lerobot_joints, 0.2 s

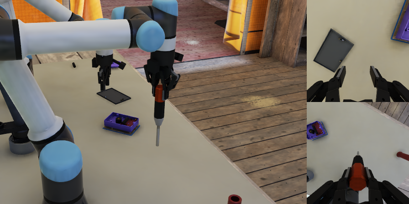R joints -5 -21 111 90 90 -30, 412 -316 317, 0 1 -100, 42 -91 -1, 32. L joints 8 -6 134 127 90 154, 403 233 107, 0 -1 -100, -56 -83 1, 58. Camera -116 -1371 876, 39 80 -45, 91 -41 4
{"right_j1.pos": -5.2, "right_j2.pos": -20.7, "right_j3.pos": 111.3, "right_j4.pos": 90.5, "right_j5.pos": 89.6, "right_j6.pos": -29.9, "right_grip.pos": 38, "left_j1.pos": 8.3, "left_j2.pos": -6.1, "left_j3.pos": 133.5, "left_j4.pos": 127.5, "left_j5.pos": 89.6, "left_j6.pos": 154.1, "left_grip.pos": 68}

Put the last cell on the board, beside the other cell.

{"right_j1.pos": -5.1, "right_j2.pos": -20.7, "right_j3.pos": 111.1, "right_j4.pos": 90.3, "right_j5.pos": 89.7, "right_j6.pos": -29.8, "right_grip.pos": 27, "left_j1.pos": -0.1, "left_j2.pos": -9.7, "left_j3.pos": 136.6, "left_j4.pos": 126.9, "left_j5.pos": 90.1, "left_j6.pos": 148.8, "left_grip.pos": 68}
